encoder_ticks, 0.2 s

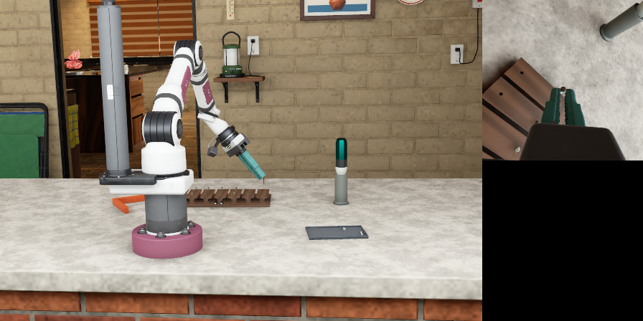R joints 5 49 88 -69 60 65, 460 -190 85, 1 -63 -78, -74 -53 41, 6. Camera -1460 -347 487, 98 11 -18, 11 -99 -2
2103,2610,3055,1266,2729,2782,6

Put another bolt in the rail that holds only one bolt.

2050,2638,3030,1225,2713,2941,0
